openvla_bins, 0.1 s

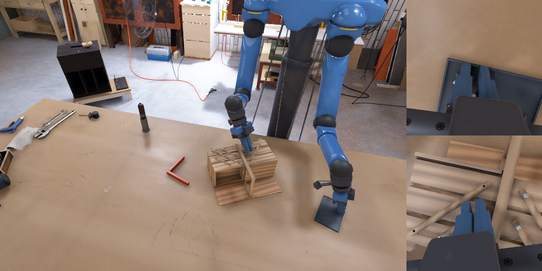R 208 63 1121, 34 92 22, -80 40 -44, 6. L 589 310 1038, 29 82 50, -52 57 -64, 12. Base. Camera 948, -1 -75 -67

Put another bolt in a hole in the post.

128 128 128 128 128 128 1 128 128 128 128 128 128 8 128 128 128
